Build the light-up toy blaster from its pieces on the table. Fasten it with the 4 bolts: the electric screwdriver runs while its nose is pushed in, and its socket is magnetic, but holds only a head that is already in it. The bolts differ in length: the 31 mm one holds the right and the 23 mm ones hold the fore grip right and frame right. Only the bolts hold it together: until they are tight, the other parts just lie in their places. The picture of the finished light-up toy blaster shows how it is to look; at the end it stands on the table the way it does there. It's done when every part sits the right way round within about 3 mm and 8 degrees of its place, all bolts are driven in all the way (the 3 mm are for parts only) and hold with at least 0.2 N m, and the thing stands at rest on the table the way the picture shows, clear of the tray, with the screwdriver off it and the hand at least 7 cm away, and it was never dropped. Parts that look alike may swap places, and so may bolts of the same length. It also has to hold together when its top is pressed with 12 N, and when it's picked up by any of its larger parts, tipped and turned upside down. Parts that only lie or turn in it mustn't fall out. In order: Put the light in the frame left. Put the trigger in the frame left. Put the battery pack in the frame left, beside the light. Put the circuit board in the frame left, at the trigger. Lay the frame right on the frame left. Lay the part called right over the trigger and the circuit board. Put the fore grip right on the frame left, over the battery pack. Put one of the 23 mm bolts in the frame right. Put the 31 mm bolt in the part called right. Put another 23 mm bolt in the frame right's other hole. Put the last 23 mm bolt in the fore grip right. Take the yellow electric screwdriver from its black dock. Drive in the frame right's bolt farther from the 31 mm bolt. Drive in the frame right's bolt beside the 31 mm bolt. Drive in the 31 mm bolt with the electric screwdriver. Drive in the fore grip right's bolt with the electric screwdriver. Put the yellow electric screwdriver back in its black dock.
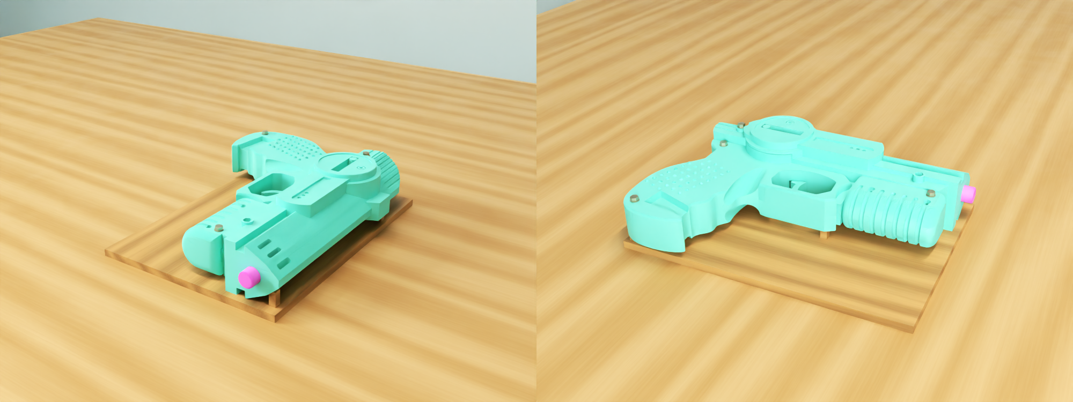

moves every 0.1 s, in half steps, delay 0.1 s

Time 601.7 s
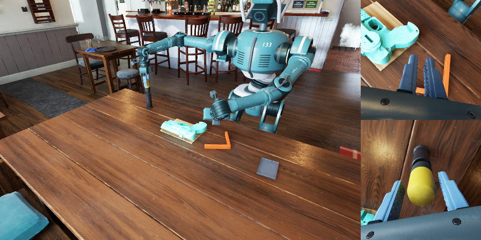C531 R443628586497600501509500600052e501568632 L538635471498564577600507496012e606592461

R500428500
R500446500
R500464500
R500484500
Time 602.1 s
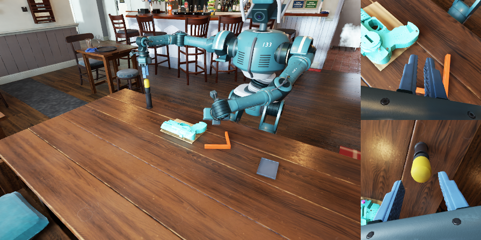C531 R443614586497600501509500600052e501567632 L538634471498564577600507496012e606592461

R500494500
hold
hold
hold
